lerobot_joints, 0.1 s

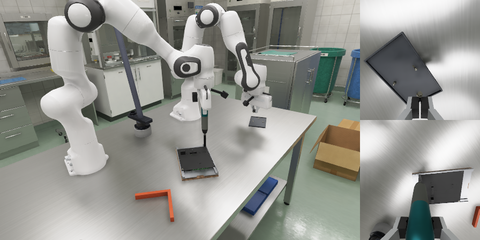R joints 29 9 24 125 -5 46 11, 397 77 222, 0 1 -100, 70 -71 -1, 31. L joints 3 14 -27 151 28 18 28, 427 555 70, 1 -4 -100, -98 21 -2, 2. Camera 964 -655 585, -64 65 -41, 73 69 -5
{"right_j1.pos": 28.8, "right_j2.pos": 9.5, "right_j3.pos": 23.9, "right_j4.pos": 125.1, "right_j5.pos": -5.1, "right_j6.pos": 46.1, "right_j7.pos": 10.7, "right_grip.pos": 39, "left_j1.pos": 3.3, "left_j2.pos": 14.1, "left_j3.pos": -26.8, "left_j4.pos": 151.3, "left_j5.pos": 28.4, "left_j6.pos": 18.2, "left_j7.pos": 28.0, "left_grip.pos": 2}

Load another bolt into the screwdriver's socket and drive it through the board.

{"right_j1.pos": 28.9, "right_j2.pos": 9.6, "right_j3.pos": 23.8, "right_j4.pos": 125.3, "right_j5.pos": -5.4, "right_j6.pos": 45.8, "right_j7.pos": 10.9, "right_grip.pos": 0, "left_j1.pos": 4.0, "left_j2.pos": 9.4, "left_j3.pos": -23.2, "left_j4.pos": 154.6, "left_j5.pos": 34.5, "left_j6.pos": 21.8, "left_j7.pos": 28.7, "left_grip.pos": 0}
